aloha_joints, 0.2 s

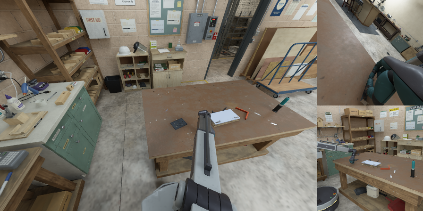R joints 32 74 172 -30 -97 128, 482 -393 9, 0 0 -100, -92 -38 0, 0, tips 18 40 103, 20 53 102, 7 32 78, -8 29 71, -16 30 62. Torso joints 645. Base. Camera 36 155 872, 73 -13 -67, -18 -98 0
[0.563, 1.298, 0.172, -0.524, -1.694, 2.228, 0.00, 0.018, 0.040, 0.103, 0.020, 0.053, 0.102, 0.007, 0.032, 0.078, -0.008, 0.029, 0.071, -0.016, 0.030, 0.062, 0.645, 0.000, 0.000, 0.000]

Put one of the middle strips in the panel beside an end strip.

[0.563, 1.314, 0.170, -0.525, -1.709, 2.220, 0.00, 0.019, 0.042, 0.102, 0.021, 0.050, 0.101, 0.007, 0.032, 0.076, -0.008, 0.028, 0.067, -0.016, 0.030, 0.062, 0.645, 0.000, 0.000, 0.000]
